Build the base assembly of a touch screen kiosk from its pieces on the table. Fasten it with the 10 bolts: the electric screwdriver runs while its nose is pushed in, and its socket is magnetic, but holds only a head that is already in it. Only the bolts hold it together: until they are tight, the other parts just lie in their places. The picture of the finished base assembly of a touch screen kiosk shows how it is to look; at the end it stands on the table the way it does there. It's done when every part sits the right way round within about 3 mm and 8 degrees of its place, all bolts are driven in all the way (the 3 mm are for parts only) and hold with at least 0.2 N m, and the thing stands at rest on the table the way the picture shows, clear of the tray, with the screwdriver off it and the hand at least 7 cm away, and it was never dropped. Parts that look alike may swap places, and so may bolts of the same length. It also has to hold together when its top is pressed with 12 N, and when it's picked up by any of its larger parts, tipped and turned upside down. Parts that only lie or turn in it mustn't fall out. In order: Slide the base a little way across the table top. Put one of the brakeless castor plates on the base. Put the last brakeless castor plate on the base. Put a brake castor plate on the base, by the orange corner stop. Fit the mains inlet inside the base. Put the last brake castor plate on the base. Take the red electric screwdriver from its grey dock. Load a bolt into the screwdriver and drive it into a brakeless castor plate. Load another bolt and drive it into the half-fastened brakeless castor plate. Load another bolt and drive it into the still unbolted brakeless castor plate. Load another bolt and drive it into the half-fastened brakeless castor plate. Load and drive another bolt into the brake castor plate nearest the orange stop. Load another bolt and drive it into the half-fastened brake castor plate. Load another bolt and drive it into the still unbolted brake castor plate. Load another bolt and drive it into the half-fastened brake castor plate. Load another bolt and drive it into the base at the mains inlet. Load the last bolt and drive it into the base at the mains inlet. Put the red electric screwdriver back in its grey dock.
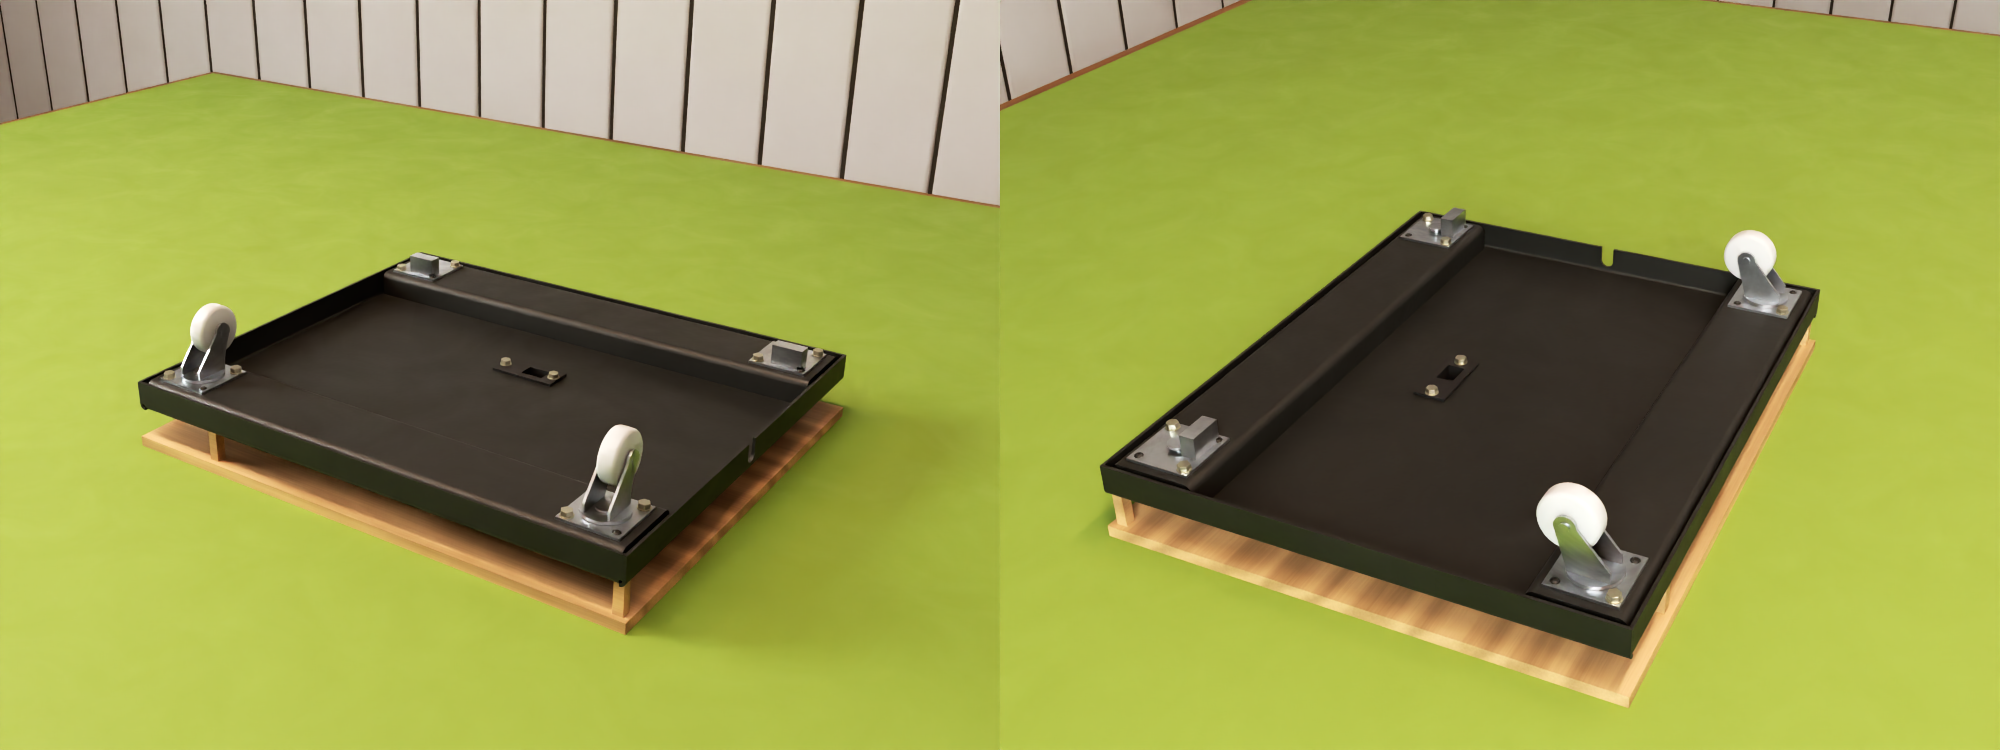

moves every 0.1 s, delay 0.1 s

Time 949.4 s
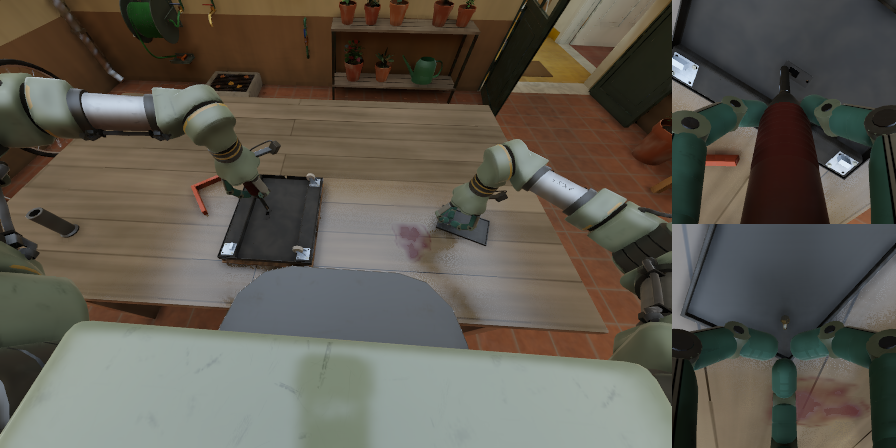C558 R584643344490599499461495408011t500486633i512507633m488507632e625577283 L445612348502598517584508446025t500522645i515488644m482493644e383536306

Lt501479489
L499497497t501479489
L500498497t501479489
L500498496t501479489
L500498497499500500500t501479489
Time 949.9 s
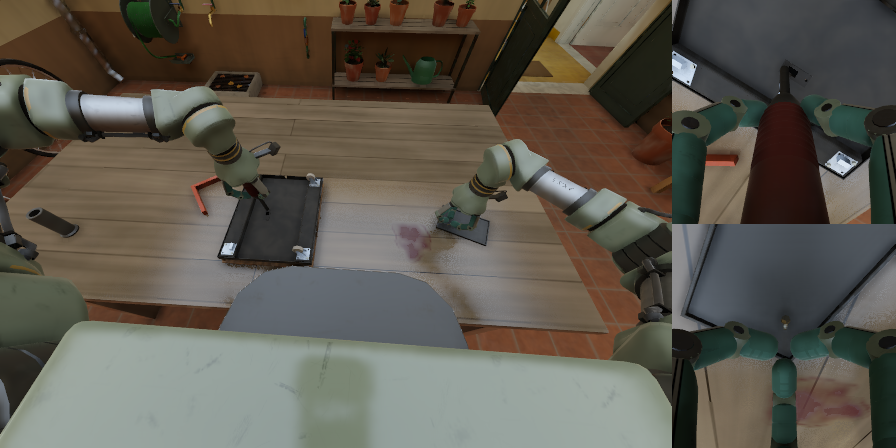C558 R584643344490599499461495408011t500486633i512507633m488507632e625577283 L445612347502598518584508446025t500522645i515488644m482492644e383536305

L500498501496500500500t501479489
L500498505493500500500t501479489i476520481
L500497509491500501500t501479489
L500497511490500501500t501479489
L500497512489500501500t501479489i475520480
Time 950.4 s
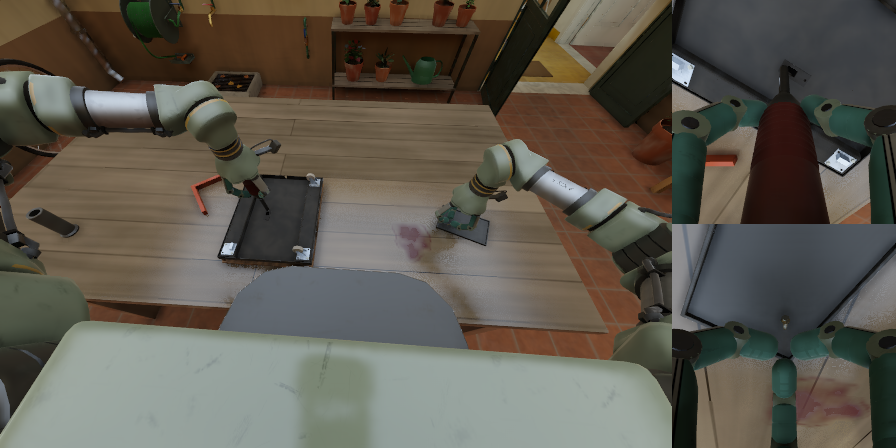C558 R584643344490599499461495408011t500486633i512507633m488507632e625577283 L445612349502599513584505446025t500522645i515488644m482492644e384536307

L501497512490500501500t501479489
L501498508493500500500t501479489
L500498503496500500500t501479489
Lt501479489
L500498499t501479489
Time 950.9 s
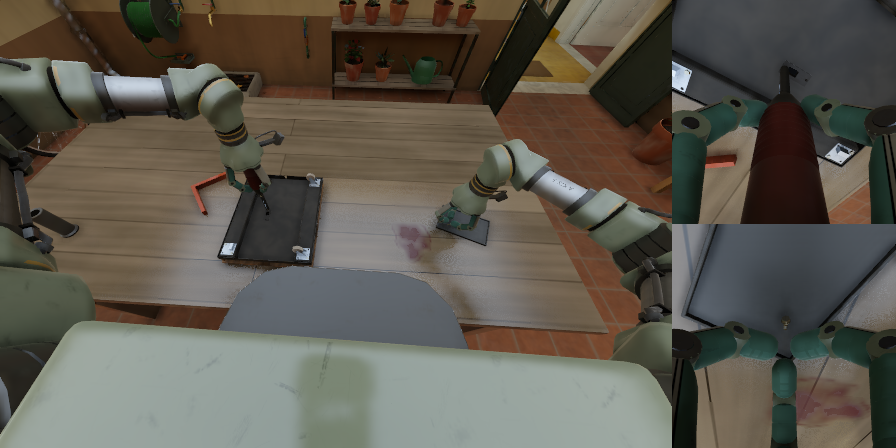C558 R584643344490599499461495408011t500486633i512507633m488507632e625577283 L445612352501600500584499446025t500522645i515488644m482492644e389535311

Lt501479489
L500498499t501479489
Lt501479489
Lt501479489
Lt501479489
Lt501479489
Lt501479489
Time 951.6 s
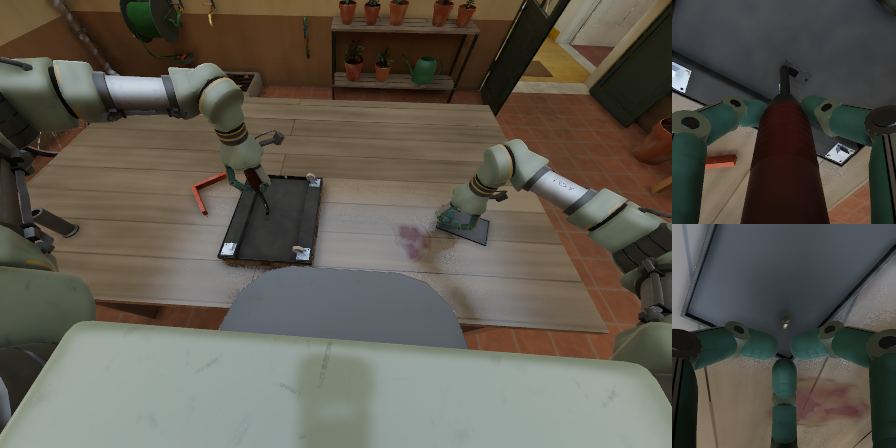C558 R584643344490599499461495408011t500486633i512507633m488507632e625577283 L445612353501600500584499446025t500522645i515488644m482492644e390535311

Lt501479489
Lt501479489
Lt501479489
Lt501479489
Lt501479489
Lt501479489
Lt501479489
Lt501479489
Lt501479489
R500501499 L500499498t501479489
R500503498500501500500 L500501498t501479489
R500507498 L500504498t501479489
R500510498 L501506498t501479489i475519480
R500510498501501500500 L501507498t501479489
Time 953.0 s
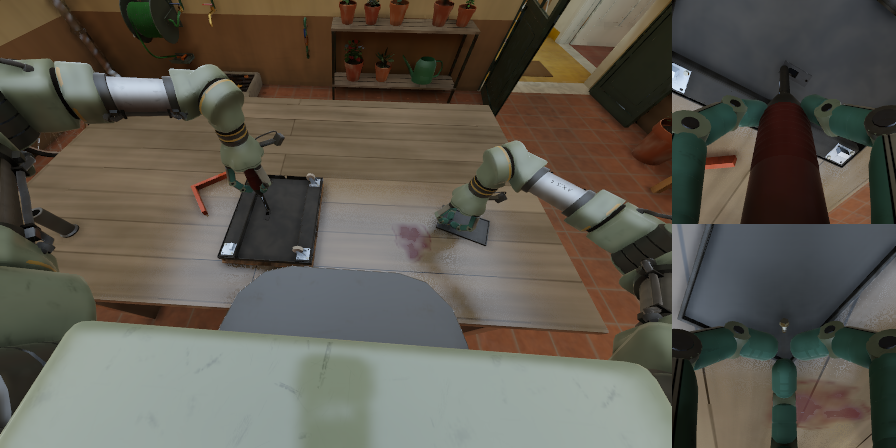C558 R584645343490599498461494408011t500486633i512507633m488507632e625578283 L445613353501600500584499446025t500522645i515488644m482492644e389536311

R500509499 L500507499t501479489
R499506499 L499506499t501479489
R499504500 Lt501479489
Lt501479489
L499506498t501479489
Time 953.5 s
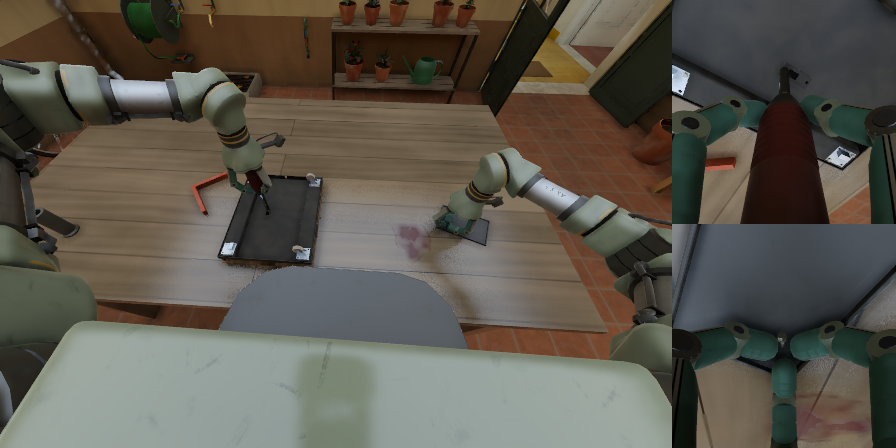C558 R584648344489599499460495408011t500487633i512507633m488507632e624580283 L445614353501600501584499446025t500522645i514487644m482492644e390536312

Lt501479489
Rt500501500i499499500m501499500 Lt501479489
Rt500503499i496498498m504498498 Lt501479489
Rt500505497i494496496m506496496 Lt501479489
Rt500505497i493496495m507496495 Lt501479489
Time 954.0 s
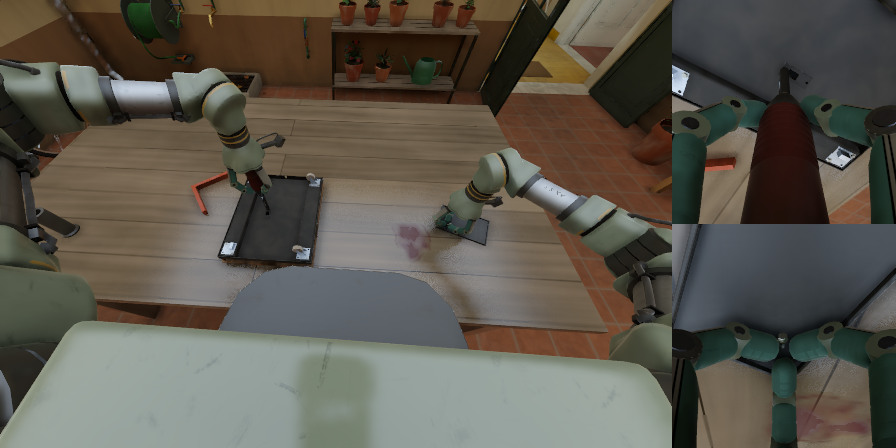C558 R584648344490599499460495408007t500488632i510506632m490506632e624580283 L445614353501600501584499446025t500522645i514487644m482492644e390536312

Rt500504498i495497497m505497497 Lt501479489
L498505499t501479489
Ri497498499m502499500 Lt501479489
Rt500501500i498499499m501500500 L499505499t501479489
Lt501479489
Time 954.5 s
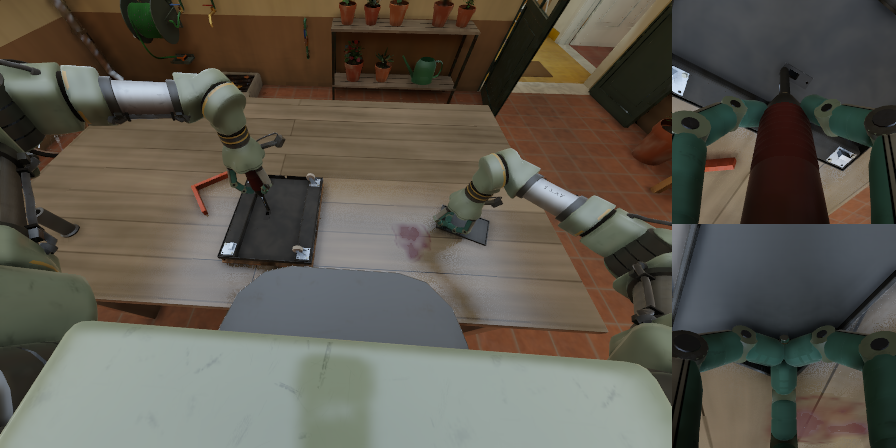C558 R584649344489599499460495408000t500492630i507504630m494504629e624580283 L445614353501600500584499446025t500522645i514488644m482493644e390536312

R500497500m501499500 Lt501479489
R500495500 L499505498t501479489
R500492500 L499506498t501479489
R499489500 Lt501479489i476520480
R499485499i498498499m502499499 Lt501479489
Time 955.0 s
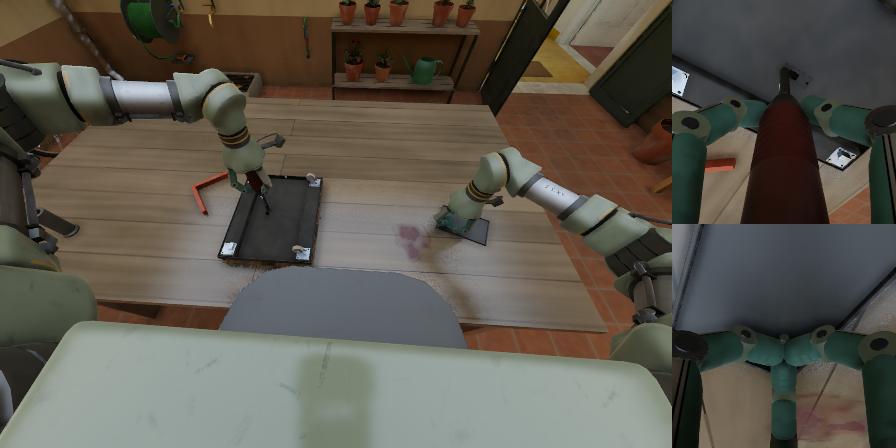C558 R584648344489599499460495408000t500492631i507504631m493504630e624579283 L445614353501600500584499446025t500522645i514487644m482493644e390536312

R499484499 L499506498t501479489
R500485498t500502500 Lt501479489
R500488499 L500506498t501479489
Lt501479489
R500496499i497498498 Lt501479489
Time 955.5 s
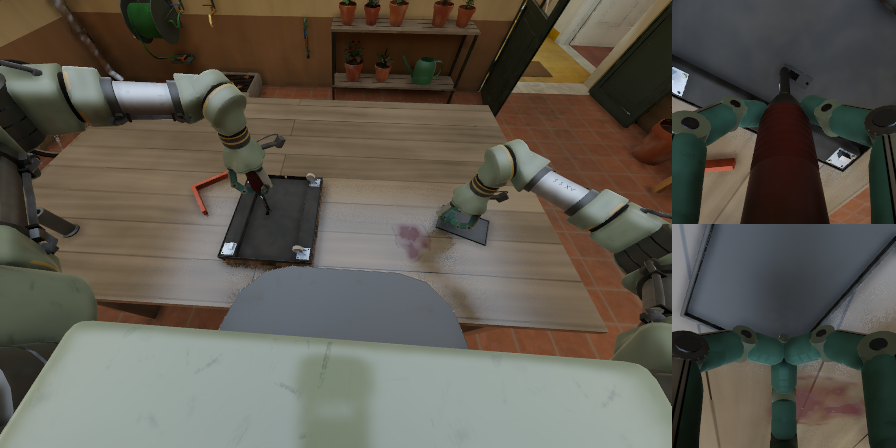C558 R584642344489599500460495408000t500492631i507504631m493504630e625576283 L445614353501600500584499446025t500522645i514488644m482493644e390537312

Rt500502499 Lt501479489
Lt501479489
Lt501479489
Lt501479489
Lt501479489
